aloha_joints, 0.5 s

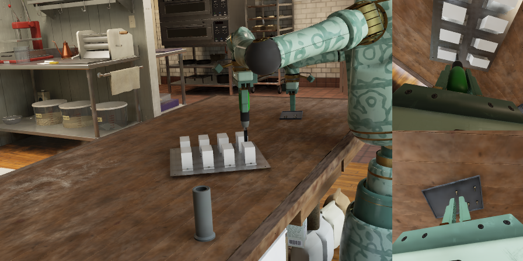R joints 54 55 -58 91 97 -101 47, 486 -364 40, 0 0 -100, -25 97 0, 9. L joints 78 59 -72 120 120 -117 -47, 425 264 177, 1 1 -100, 57 -82 0, 34. Torso joints 301. Base. Camera -202 1546 476, 52 -82 -25, -85 -52 -7
[1.359, 1.026, -1.252, 2.094, 2.087, -2.046, -0.816, 0.31, 0.941, 0.963, -1.014, 1.588, 1.699, -1.762, 0.815, 0.08, 0.301, 0.000, 0.000, 0.000]

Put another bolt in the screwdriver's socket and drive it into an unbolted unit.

[1.353, 1.022, -1.258, 2.086, 2.085, -2.046, -0.819, 0.01, 0.942, 0.962, -1.014, 1.588, 1.700, -1.763, 0.816, 0.09, 0.301, 0.000, 0.000, 0.000]
